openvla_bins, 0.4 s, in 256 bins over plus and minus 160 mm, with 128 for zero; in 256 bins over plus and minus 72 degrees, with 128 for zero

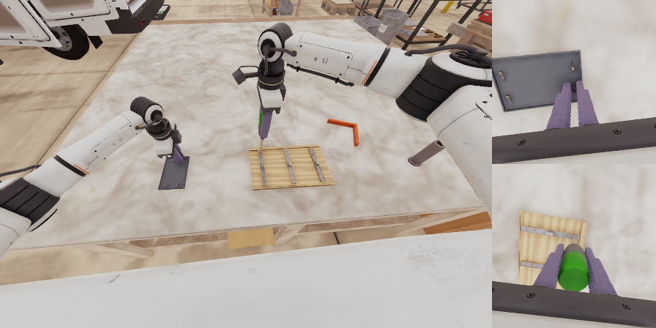R 59 -120 573, -2 56 83, -9 -83 56, 37. L -267 -22 670, -1 46 89, -13 -88 46, 11. Base. Camera 556, 0 -57 -82

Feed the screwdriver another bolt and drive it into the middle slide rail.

128 128 128 128 128 128 54 128 128 128 128 128 128 8 128 128 128
